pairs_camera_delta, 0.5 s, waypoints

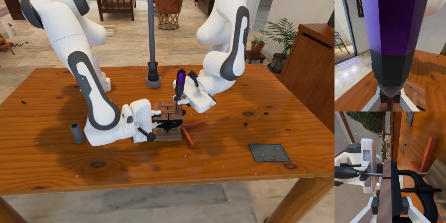R -38 26 820, 91 -25 33, -1 78 63, 34. L 43 -48 795, -86 38 -34, -51 -60 61, 11. Camera 669, 1 -78 -63

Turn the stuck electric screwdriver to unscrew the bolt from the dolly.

R: position x=+1 y=+0 z=+0 rotation rx=-0.1 ry=+0.1 rz=+0.0 grip=-34 | L: position x=+1 y=+0 z=+0 rotation rx=+0.3 ry=+0.6 rz=+0.0 grip=+19
